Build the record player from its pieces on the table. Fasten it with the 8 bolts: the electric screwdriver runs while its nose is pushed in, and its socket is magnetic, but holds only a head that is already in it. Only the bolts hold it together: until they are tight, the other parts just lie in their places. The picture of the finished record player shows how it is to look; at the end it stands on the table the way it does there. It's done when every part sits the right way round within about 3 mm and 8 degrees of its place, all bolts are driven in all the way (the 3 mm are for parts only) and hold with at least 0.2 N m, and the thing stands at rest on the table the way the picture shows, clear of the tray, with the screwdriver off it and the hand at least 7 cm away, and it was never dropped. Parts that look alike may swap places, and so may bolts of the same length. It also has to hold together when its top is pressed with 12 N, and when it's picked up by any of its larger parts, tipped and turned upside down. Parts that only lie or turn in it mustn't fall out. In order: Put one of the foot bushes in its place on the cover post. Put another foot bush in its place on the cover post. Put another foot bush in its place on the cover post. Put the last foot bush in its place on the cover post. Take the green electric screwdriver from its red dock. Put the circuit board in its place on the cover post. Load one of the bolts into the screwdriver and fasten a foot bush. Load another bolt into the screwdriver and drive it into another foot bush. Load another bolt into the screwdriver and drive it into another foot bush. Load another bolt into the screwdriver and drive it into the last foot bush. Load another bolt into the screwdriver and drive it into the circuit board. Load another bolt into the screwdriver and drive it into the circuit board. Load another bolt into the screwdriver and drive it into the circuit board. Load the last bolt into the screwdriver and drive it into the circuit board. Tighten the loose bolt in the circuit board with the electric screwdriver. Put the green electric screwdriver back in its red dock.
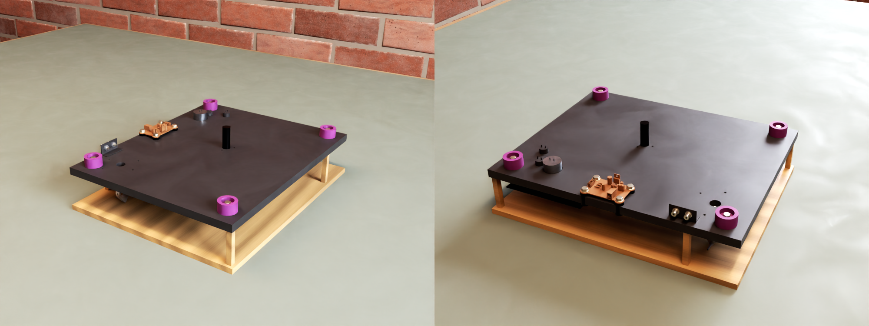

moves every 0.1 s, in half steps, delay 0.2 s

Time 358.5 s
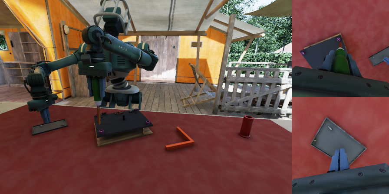C518 R374586407505600503484504401002e331527470 L449541380493600499401494516034e507510429

R520488520515574484500 L450498592502482530500
R522492521517572485500 L449500593500482529500
R522494521520572487500 L450500592501482527500
R522494521522572488500 L452498593501482527500
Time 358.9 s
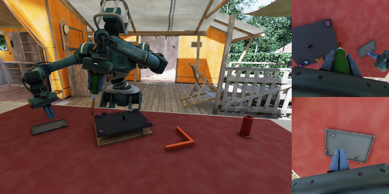C518 R378584411520598507438518424002e329530473 L440541398474597497403474503034e517517432

R519492522526570489500 L455496592502482530500e522534514
R522490521528570490500 L456496590500482529500
R522492521531570489500 L455498588500482529500
R522492521531568489500e490502515 L453508577501484524500
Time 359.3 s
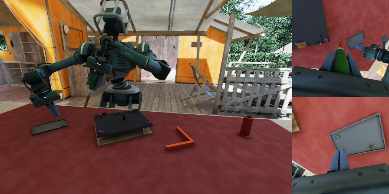C518 R382582416532594511412534468002e327532476 L430540417456590492411456491034e521525435

R520492520534566488500 L452524552502488518500
R523490520537566491500 L457532529501494513500
R521492519539564492500 L470528509
R522492521543564492500 L484518502
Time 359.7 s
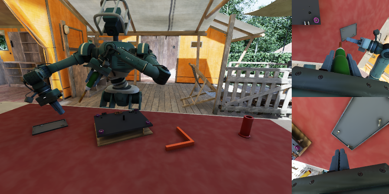C518 R387581420545588513412542521002e326533479 L421544431444582487420443481034e519532436

R522492521545562493500
R520490520546560492500
R521490519548558493500
R519490519547556494500
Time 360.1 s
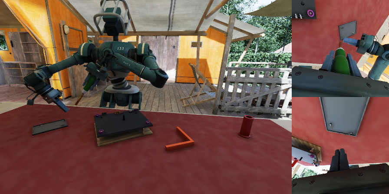C518 R391579424556581516435532569002e325535482 L418547432443581487421441481034e517534437

R517492518539548494500
R513492513532540495500e489494517
R509494508522528495500 L500500500500498500500
R505498503514516497500 L500500500
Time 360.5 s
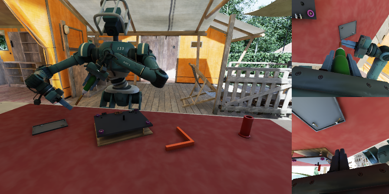C518 R395577428567573517467509594002e323535485 L418547431443581487421441481034e518534437

R503500502506506499500
R502500501502502501500
hold
hold
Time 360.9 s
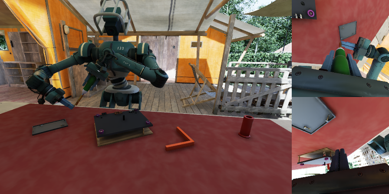C518 R396576429569570516477501597002e322535486 L418547431443581487421442481034e517534437

hold
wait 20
L496498507
L492500512
L491502511
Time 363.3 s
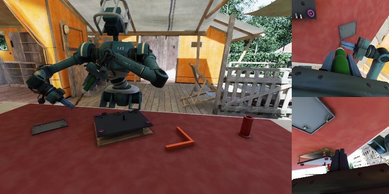C518 R396576429569570516477500597002e322535486 L417547432443581487421441481034e517534437

L491504506
R500498500 L493506503
L494506498
hold
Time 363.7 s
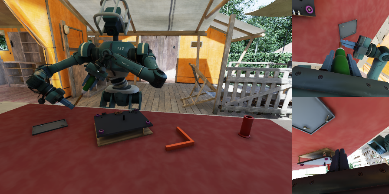C518 R396576429569570516477500597002e322535486 L416548433443581487421442481034e515534437

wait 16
R500498500
hold
hold
hold
hold
L499502502
L496508500
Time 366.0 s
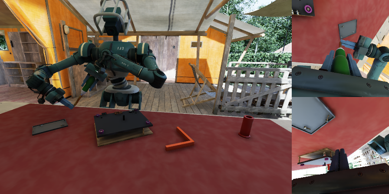C518 R396576429569571516477500597002e322535486 L415548433443581487421441481034e515534437

L489516498
L488518497
L491514499
hold
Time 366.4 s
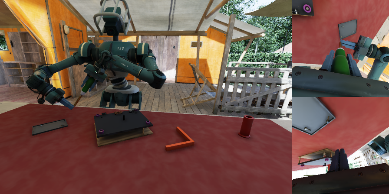C518 R395577429568571516478500597001e322535486 L414550433443581487421441481034e514535437

hold
L501500503
L504494505
hold
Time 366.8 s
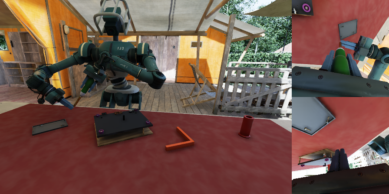C518 R395577429568571515478500597000e322535486 L414550433443581487421441481034e514536437

R504500500 L500498500
hold
R500500500500500500500 L500498500500500500500
hold
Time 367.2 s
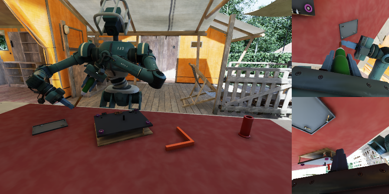C518 R396576429569571516477500597000e322535486 L415550433444582487421442481034e514535437

hold
hold
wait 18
R500500500500500500516 L502498501
L503494502
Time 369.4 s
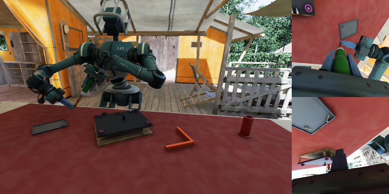C518 R396576429569571516478500597000e322535486 L415550433444582487421442481034e514535437

L505490503
L509486504
L512484503
L512482503
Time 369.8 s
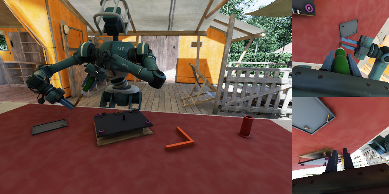C518 R396576429569571516478500597016e322535486 L416548434444582487421442481034e515534437

L511486502
hold
hold
hold
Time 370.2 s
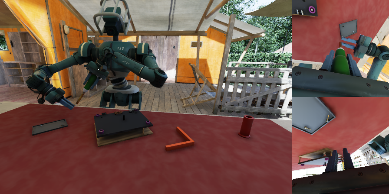C518 R396576429569571516478500597016e322535486 L418546434444582487421442481034e516533436

hold
hold
hold
hold
hold
hold
hold
hold
hold
hold
hold
L500498500
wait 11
R496496500497496501500 L506494502498504499500
R487486494488486500500 L521482501493514496500
R482484491478474498503 L533476500488526490500
R487494487466456497500 L542482498480546483500
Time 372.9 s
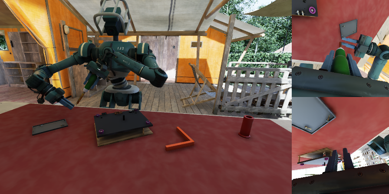C518 R394575428568571516473504596016e322534486 L419545435444582487419443485034e517532436

R496504488457444496495 L545492496475560476500
R499508487453440496500 L549494494474566474500
R499510487450438496500 L551494495472568473500
R499510487450438496500 L548494495471568474500
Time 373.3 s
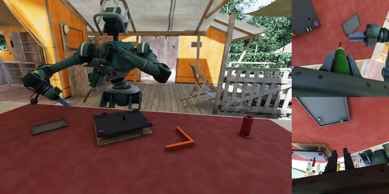C518 R393575426564575519442530576014e324535483 L429542434454589494414457526034e522525435

R499508487451438495500 L548492495473568475500
R499508487453438496500 L548492495477568476500
R500510486456436495500 L547492494482570476500
R500510486457434496503 L548494493485572479500
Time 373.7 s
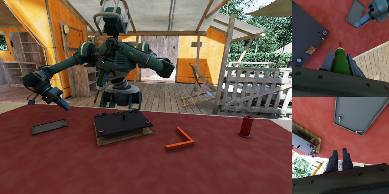C518 R392577423558579519419552529014e327536480 L439541433468595496433480571034e525519435

R499510487458432494500e512496482 L549492494488574478500e516468501
R498508489460432496497 L548492495490574479500e521454501
R499508487461432494500 L548490495493574478500e522442502
R499508487461432494500e514498483 L549492494493572478500e520442506
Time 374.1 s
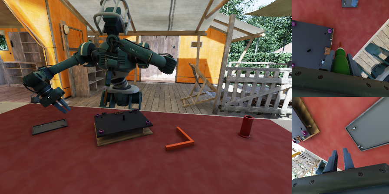C518 R392579420551584521421555473013e330536476 L449540432483598501477495597034e529512435

R499508487463432495500 L547494494493570481500e519448508
R499508487463430495500 L539508494495562482500
R500510486466428494500 L531520496497548486500e513482506
R497510486467428493500 L518526498498526492500
